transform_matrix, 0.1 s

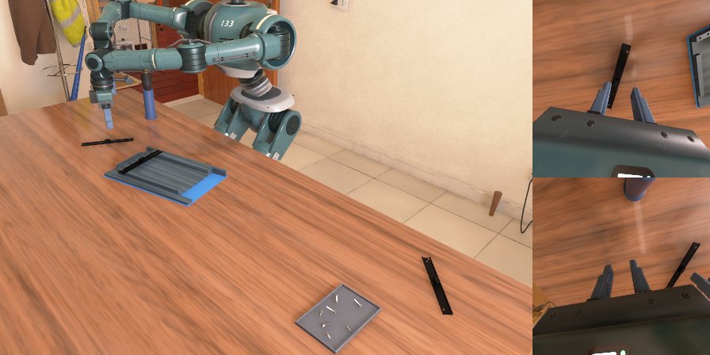R 448 -231 121, 0 0 -100, 1 100 0, 30. L 547 -51 75, 0 0 -100, 39 92 0, 36. Base. Camera 1098 1283 647, -60 -62 -50, -73 69 2
right matrix: -1.000 0.010 0.002 0.448 0.010 1.000 0.000 -0.231 -0.002 0.000 -1.000 0.121; gripper: 0.030
left matrix: -0.922 0.388 -0.003 0.547 0.388 0.922 0.002 -0.051 0.004 0.001 -1.000 0.075; gripper: 0.036
base: 0.000 0.000 0.000

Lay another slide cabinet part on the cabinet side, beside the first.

right matrix: -1.000 0.010 0.003 0.448 0.010 1.000 0.000 -0.231 -0.003 0.000 -1.000 0.121
left matrix: -0.897 0.441 0.001 0.547 0.441 0.897 0.001 -0.058 -0.001 0.001 -1.000 0.074
